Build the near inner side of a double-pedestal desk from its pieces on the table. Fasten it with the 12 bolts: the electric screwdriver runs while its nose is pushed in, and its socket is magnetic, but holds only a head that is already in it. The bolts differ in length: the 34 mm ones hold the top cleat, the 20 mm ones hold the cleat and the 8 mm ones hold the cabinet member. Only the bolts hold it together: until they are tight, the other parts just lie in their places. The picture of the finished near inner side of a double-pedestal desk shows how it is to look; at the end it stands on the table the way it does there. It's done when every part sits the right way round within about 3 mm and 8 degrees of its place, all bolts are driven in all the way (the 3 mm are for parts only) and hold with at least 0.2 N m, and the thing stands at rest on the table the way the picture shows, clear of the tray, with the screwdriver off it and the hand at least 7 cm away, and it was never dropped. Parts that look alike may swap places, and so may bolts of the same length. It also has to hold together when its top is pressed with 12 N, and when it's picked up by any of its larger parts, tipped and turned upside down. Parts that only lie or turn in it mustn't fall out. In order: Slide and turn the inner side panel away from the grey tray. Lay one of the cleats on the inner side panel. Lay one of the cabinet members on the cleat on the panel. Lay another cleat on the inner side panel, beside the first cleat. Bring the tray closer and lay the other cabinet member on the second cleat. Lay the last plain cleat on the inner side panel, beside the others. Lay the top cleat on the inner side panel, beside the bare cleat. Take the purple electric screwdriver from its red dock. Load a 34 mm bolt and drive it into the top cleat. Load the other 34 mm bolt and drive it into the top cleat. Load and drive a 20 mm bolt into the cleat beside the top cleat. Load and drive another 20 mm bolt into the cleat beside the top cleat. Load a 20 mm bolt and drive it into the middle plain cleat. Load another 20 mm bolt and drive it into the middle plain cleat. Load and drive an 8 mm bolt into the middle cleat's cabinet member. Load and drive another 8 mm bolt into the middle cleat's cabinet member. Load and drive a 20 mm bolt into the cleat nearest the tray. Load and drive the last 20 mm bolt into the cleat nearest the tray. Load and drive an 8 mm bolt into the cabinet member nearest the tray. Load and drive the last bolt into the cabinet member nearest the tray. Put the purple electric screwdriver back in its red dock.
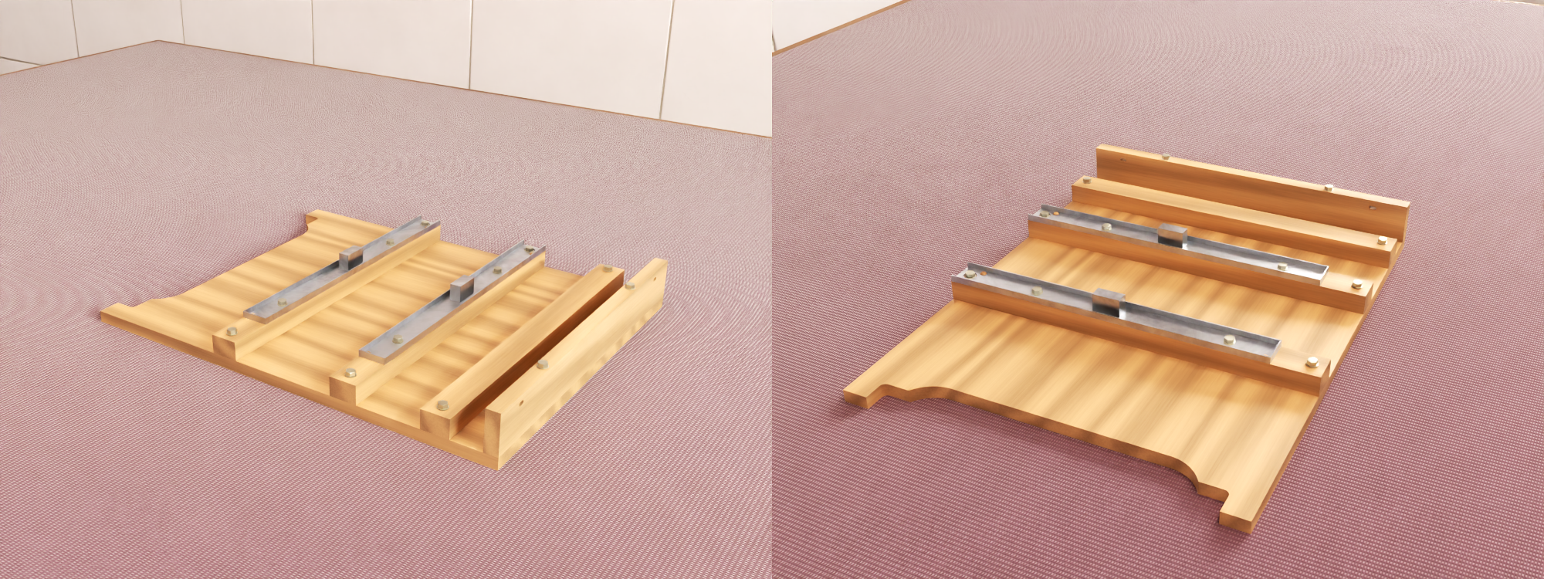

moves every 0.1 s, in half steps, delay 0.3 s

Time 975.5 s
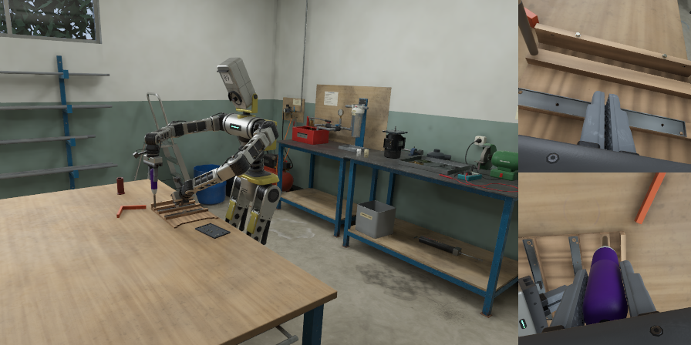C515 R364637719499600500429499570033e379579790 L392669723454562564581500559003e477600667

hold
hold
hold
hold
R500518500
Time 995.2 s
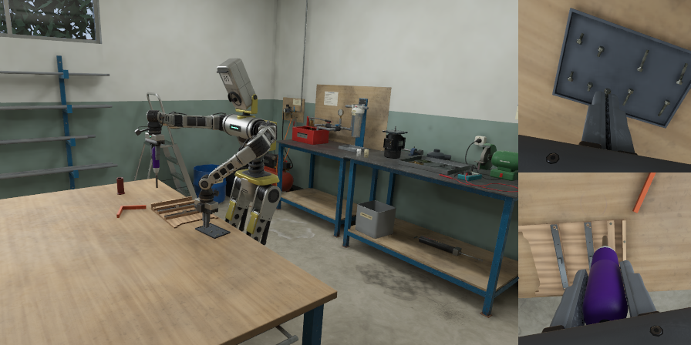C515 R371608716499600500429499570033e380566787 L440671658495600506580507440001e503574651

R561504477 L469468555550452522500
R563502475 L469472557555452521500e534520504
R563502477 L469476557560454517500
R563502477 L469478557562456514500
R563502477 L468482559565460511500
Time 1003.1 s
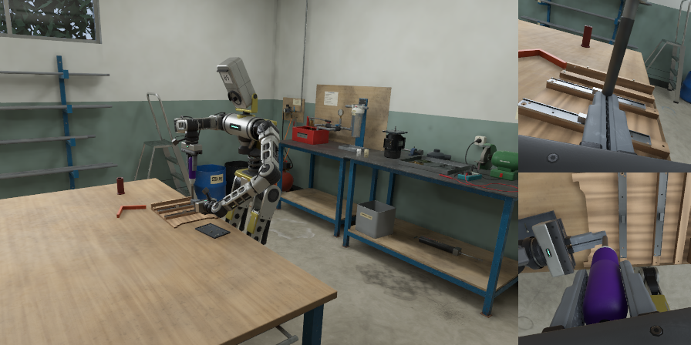C515 R418615696499600500429499570033e394569764 L418656697430507571571500570001e514608662

hold
R500498500
hold
hold
hold
hold
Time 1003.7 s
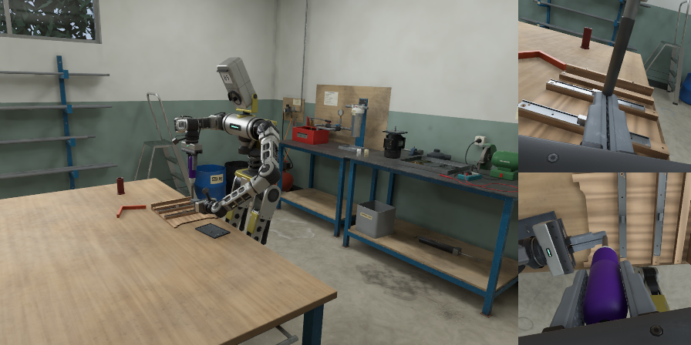C515 R418614696498600500429499570033e394568764 L417655697430506571571500570000e513609662

hold
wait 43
L500500500500500500514
L500500500500500500506
L500500502500500500495
hold
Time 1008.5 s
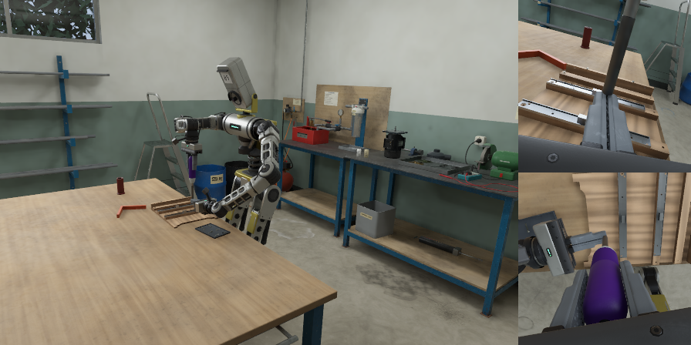C515 R418614696499600500429499570033e394568764 L418656697430506571571500570014e513609662

hold
hold
L500500498500500500504
L503500497
L505500495
L510498492
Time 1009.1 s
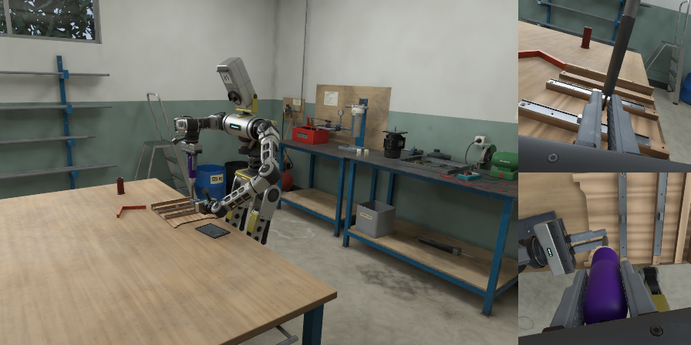C515 R418614696499600500429499570033e394568764 L417656698430506571571500570012e513609662

L513498489
R500498508 L513498489
R498500518 L510500490
R495502530 L502502498497502497500
R495504542 L492502506493502494503
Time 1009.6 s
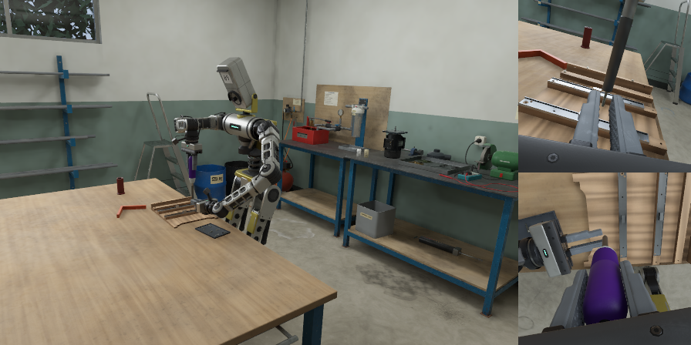C515 R418614696499600500429499570033e394568764 L419655696430506571571500570012e515608661

R492508556 L482504518490504492500
R489512565 L473508527486504489494
R489512569 L465510537485506486500
R488512571 L457510544481506483500e453480489
R488510573 L455510545479506483500
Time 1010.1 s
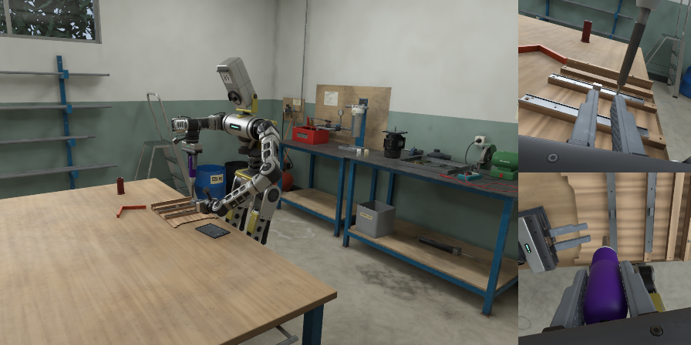C515 R417616707498600499429500570033e386571774 L418656697432513572573500569015e513606660

R489510575 L455510543479506483500
R491510576 L455512543479506483500
R491510576 L453512543479506483500
R489510575 L453510543479508483503
R490512574 L453510543479506483503
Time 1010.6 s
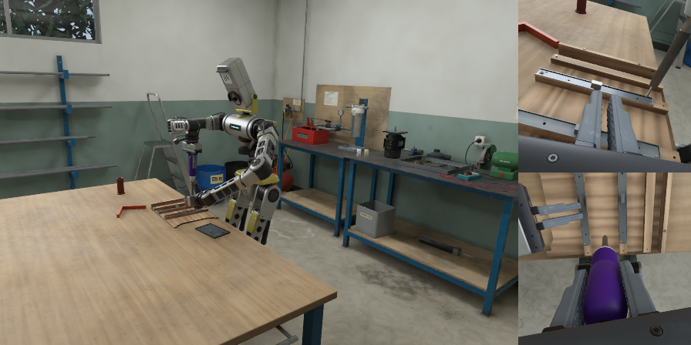C515 R413619727499600499429500570033e378574791 L407659708440535571577501564008e498600659

R489512565 L461512538481506483497
R491512557 L468514532485504486500e427460525
R494514546 L477516521488502491500
R495516534 L486516515491502494500
R496514520 L494518509
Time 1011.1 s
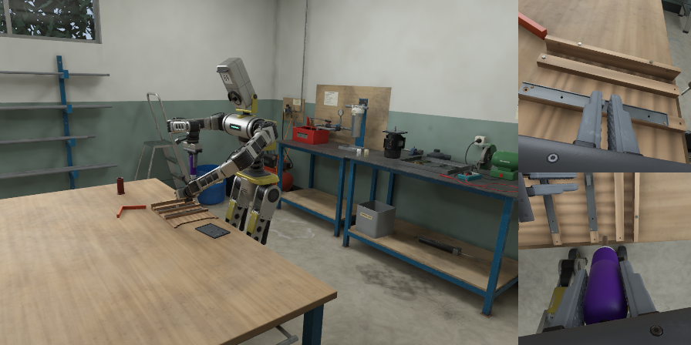C515 R411623746499600499429500570033e374576809 L395662720451556567580500559003e476590663

R498512510 L497518503
R501510504 L500518502
R500506500 L500512500
L500510500
L498506500
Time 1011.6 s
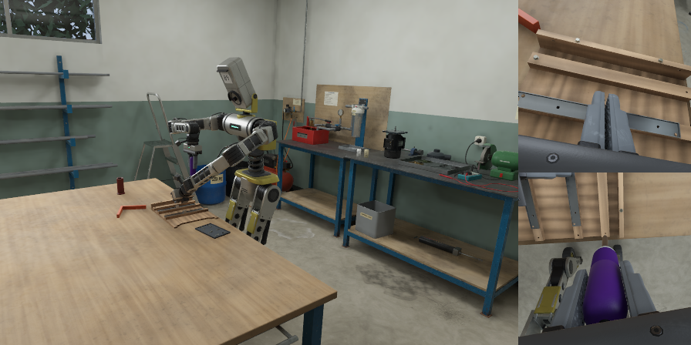C515 R410627752499600499429499570033e374578815 L392667722454561564581500559003e471591666

hold
hold
hold
hold
hold
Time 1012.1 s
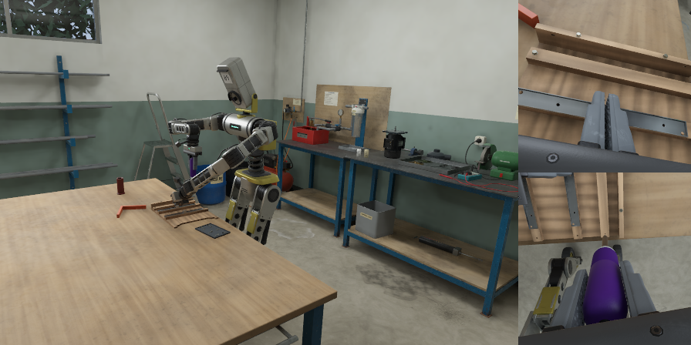C515 R410628752499600500429499570033e374578815 L392669722454561564581500559003e471592667

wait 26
R500500500
R500504500
R500508500
R500508500
R500506500
R500504500
R500504500
R500504500
